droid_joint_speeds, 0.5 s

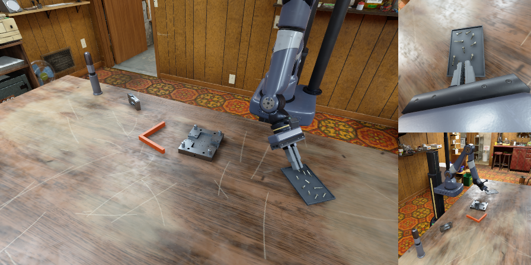R joints -1 45 114 108 36 -152, 489 136 787, 45 57 -69, 79 -61 0, 6. Torso joints 430. Base. Camera 1113 52 1318, -74 -32 -60, -41 91 2

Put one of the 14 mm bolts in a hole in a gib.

[0.18, -0.25, -0.11, -1.03, -0.09, 0.78, 1.00, 0.000, 0.000, 0.000, 0.000]
